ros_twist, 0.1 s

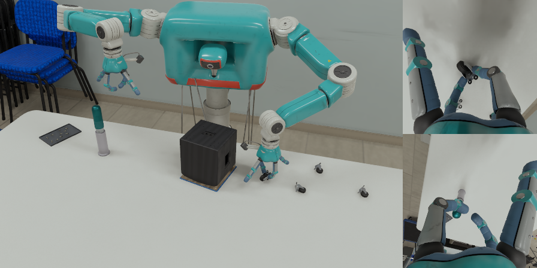R 403 -294 1060, 1 0 -100, 91 -42 1, 11, tips 0 -12 111, 97 0 108, 0 13 111, -96 0 108. L 440 251 786, 0 0 -100, -74 -67 0, 17, tips 0 15 124, 95 0 110, 0 -15 124, -94 0 111. Base. Camera 1586 237 1693, -82 -16 -55, -19 98 -1

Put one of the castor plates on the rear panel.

right_twist: {linear: {x: 0.000, y: 0.000, z: 0.000}, angular: {x: 0.00, y: 0.00, z: 0.00}}
right_gripper: {position: 0.011}
right_thumb: {thumb_x: 0.000, thumb_y: 0.000, thumb_z: 0.000}
right_index: {index_x: 0.000, index_y: 0.000, index_z: 0.000}
right_middle: {middle_x: 0.000, middle_y: 0.000, middle_z: 0.000}
right_ring: {ring_x: 0.000, ring_y: 0.000, ring_z: 0.000}
left_twist: {linear: {x: 0.000, y: 0.000, z: 0.000}, angular: {x: 0.00, y: 0.00, z: 0.00}}
left_gripper: {position: 0.002}
left_thumb: {thumb_x: 0.000, thumb_y: -0.038, thumb_z: -0.006}
left_index: {index_x: -0.010, index_y: 0.000, index_z: 0.010}
left_middle: {middle_x: 0.000, middle_y: 0.034, middle_z: -0.025}
left_ring: {ring_x: 0.006, ring_y: 0.000, ring_z: 0.015}
cmd_vel: {linear: {x: 0.000, y: 0.000}, angular: {z: 0.00}}
